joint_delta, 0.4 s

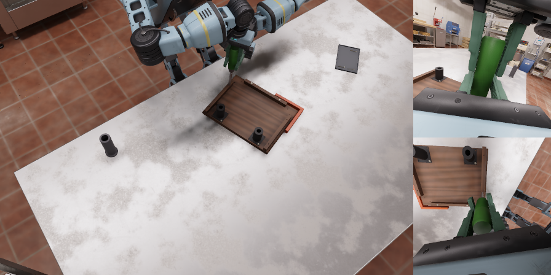R joints 124 26 -81 104 -83 100 -43, 461 -86 976, -3 -1 -100, -84 -54 3, 33. L joints 99 28 -99 119 -33 -38 -78, 469 -102 942, 54 -84 0, -84 -54 3, 33. Torso joints 369. Base. Camera 1118 -695 1961, -39 29 -88, 59 81 1

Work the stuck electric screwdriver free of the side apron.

R495485491470497502485467 L496507505490499517515467 B500500500
